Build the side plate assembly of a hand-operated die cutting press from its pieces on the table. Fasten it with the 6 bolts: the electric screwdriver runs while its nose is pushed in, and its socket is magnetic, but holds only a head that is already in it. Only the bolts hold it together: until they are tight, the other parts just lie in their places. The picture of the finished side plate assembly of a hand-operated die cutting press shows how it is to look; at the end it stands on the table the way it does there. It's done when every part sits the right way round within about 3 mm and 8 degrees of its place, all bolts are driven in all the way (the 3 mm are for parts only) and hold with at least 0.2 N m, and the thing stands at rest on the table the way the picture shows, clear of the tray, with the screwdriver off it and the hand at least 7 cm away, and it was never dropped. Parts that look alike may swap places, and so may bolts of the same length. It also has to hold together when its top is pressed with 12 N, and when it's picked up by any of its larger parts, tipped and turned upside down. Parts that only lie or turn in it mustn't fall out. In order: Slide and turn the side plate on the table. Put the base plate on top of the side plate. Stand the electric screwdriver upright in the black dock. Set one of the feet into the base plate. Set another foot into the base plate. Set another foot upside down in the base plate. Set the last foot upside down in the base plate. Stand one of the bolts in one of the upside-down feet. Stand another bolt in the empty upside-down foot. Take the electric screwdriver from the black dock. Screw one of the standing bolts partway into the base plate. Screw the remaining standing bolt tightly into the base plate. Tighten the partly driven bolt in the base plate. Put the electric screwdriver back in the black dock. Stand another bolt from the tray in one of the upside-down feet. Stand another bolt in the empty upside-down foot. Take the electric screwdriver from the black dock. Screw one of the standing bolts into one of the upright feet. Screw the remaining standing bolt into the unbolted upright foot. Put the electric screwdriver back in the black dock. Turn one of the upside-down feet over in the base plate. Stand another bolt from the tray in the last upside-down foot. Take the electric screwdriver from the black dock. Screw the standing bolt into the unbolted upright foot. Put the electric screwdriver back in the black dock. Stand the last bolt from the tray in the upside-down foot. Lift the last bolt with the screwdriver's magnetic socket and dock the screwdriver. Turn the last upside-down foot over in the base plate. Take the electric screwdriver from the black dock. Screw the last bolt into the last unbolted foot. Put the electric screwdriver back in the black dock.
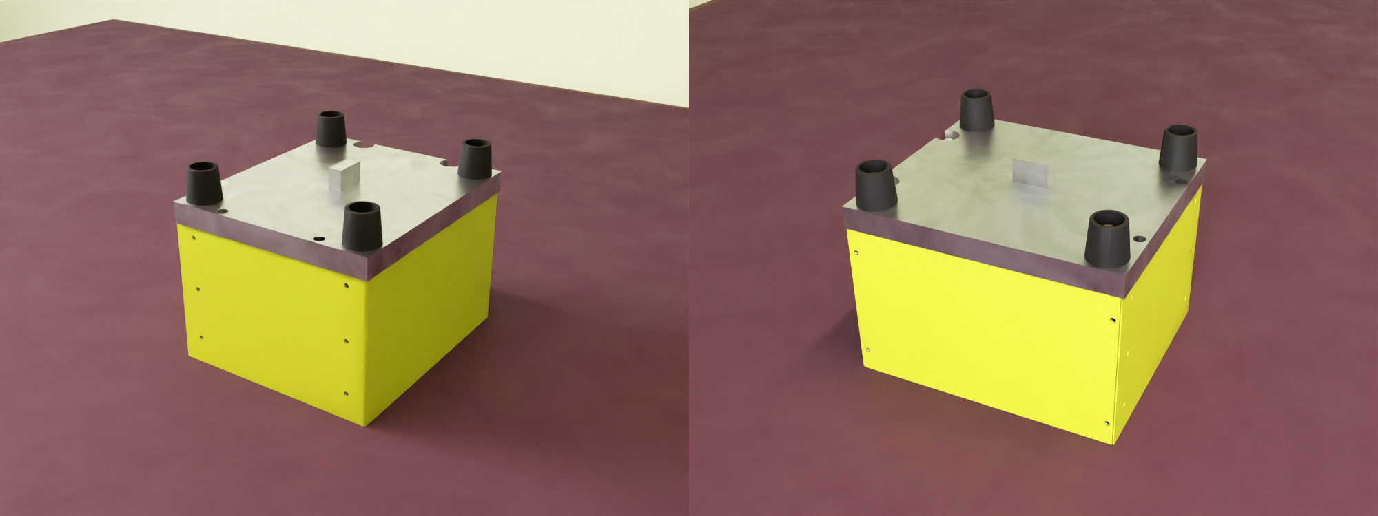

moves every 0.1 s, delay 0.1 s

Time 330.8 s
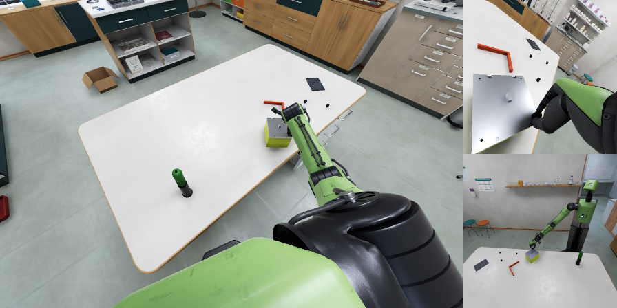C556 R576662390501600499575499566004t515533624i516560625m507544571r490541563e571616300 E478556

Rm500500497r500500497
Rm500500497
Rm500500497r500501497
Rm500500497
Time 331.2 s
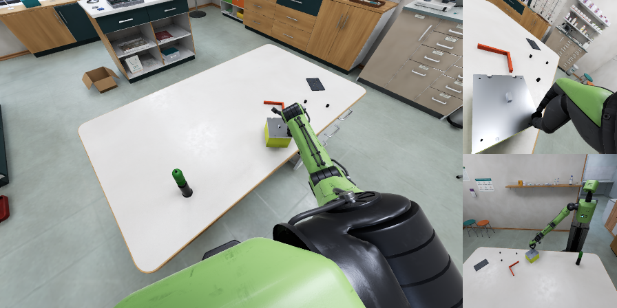C556 R576662390501600499575499566004t515533624i516560625m507544567r490541559e571616300 E478556

Rm500500497r500501498
Rm500501498r500501499
Rr500501499
Rr500501499
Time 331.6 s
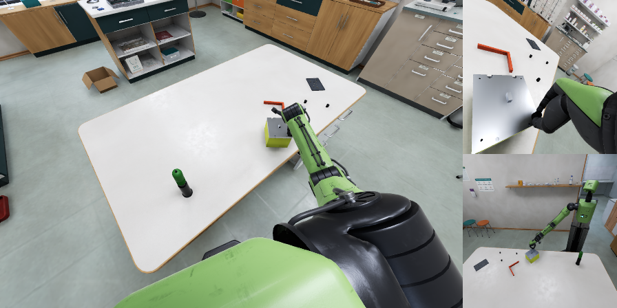C556 R576662390501600499575499566005t515533624i516560625m507545563r490543556e571616300 E478556

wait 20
R500498500
R500495500500501500500
R499489500
R495484501501501500500
R489484502500498500500
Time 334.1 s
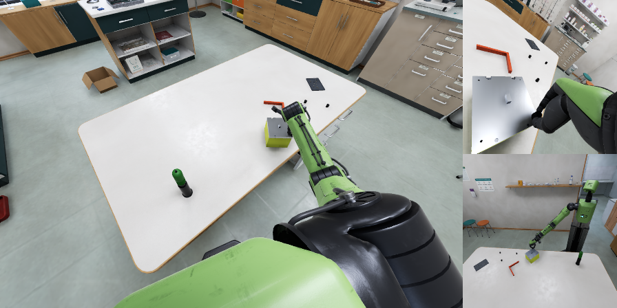C556 R576660390501600499576499565005t515533624i516560625m507545563r490543556e571615300 E478556

R481488502500494500500
R474493502500489500500
R468497503500485500500
R466500502500484500500
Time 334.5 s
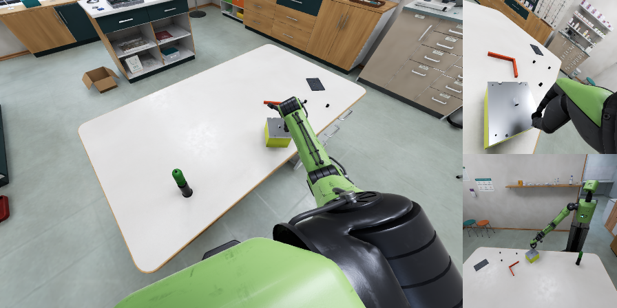C556 R569654391501600500570499571005t515533624i516560625m507545563r490543556e569616300 E478556

R466502501500485500500t500507498
R472503499500487500500
R479501499500491500500
R488500499500495500500
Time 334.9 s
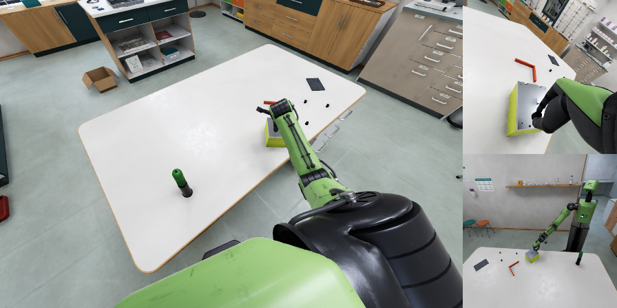C556 R556655391502600500553499585004t515533624i516560625m507545563r490543556e564619299 E478556

Rt501507498
hold
hold
hold
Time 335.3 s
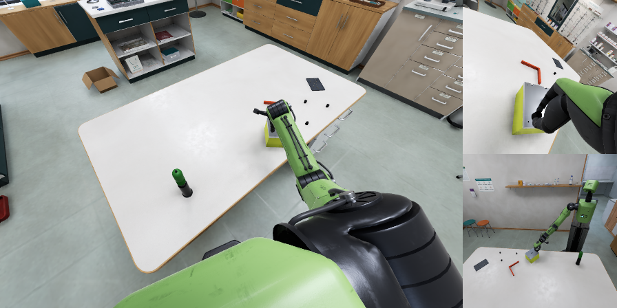C556 R552655391502600500549499587004t515533624i516560625m507545563r490543556e563620299 E478556

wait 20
R499502500
R499504500
R499507499500499500500
R499510498
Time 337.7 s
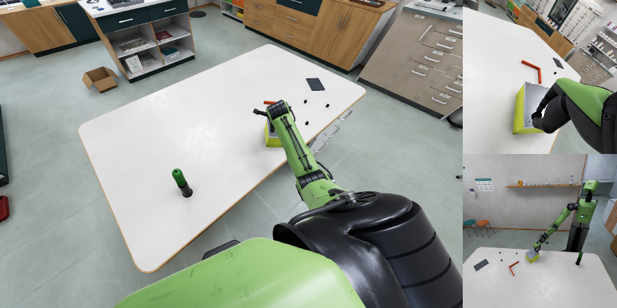C556 R552656391501600500549499587004t515533624i516560625m507545563r490543556e562620299 E478556

R498512498500498500500
R498512498
R499509499500499500500
R499505500
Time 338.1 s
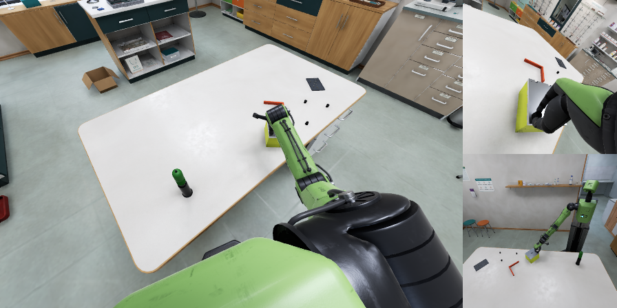C556 R552660390501600500547499588004t515533624i516560625m507545563r490543556e562621297 E478556

R499503500
R499502500501500500500
hold
R500500500500500500500
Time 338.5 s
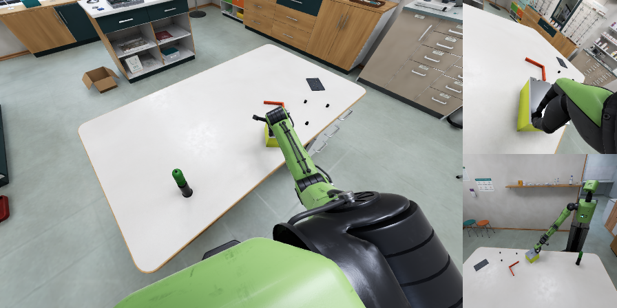C556 R551662390501600501546499589004t515533624i516560625m507545563r490543556e562622297 E478556

hold
hold
hold
Rt501504499i501496499
Rt500499500i500499500
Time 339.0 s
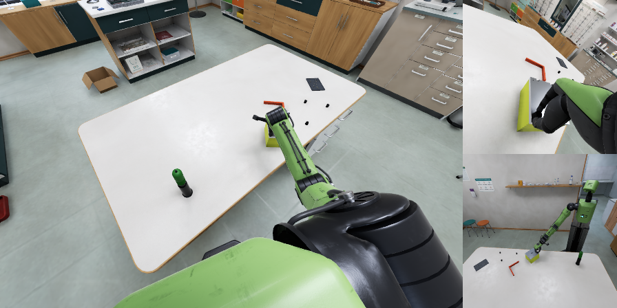C556 R552662390501600501546499589004t515533624i516560625m507545563r490543556e562622297 E478556

Rt500498500i500502500
Rt500497500i500503500
Rt500497500i500504500
Rt500494500i499507500m500500502r500499502
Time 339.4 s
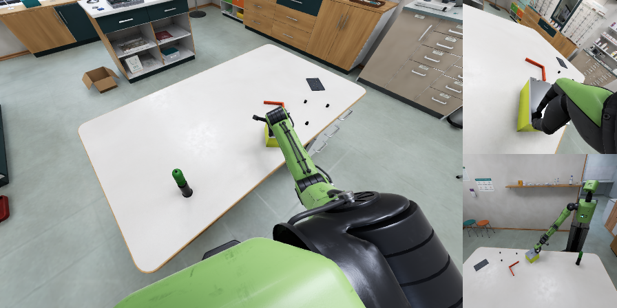C556 R552662390501600501546499589008t515531624i516562625m507545563r490543556e562622297 E478556

Rt500494500m500500504r500498506
Ri500504500m499500506r500498508
Ri500502500m499500506r500498506
Rt500499500r500499504
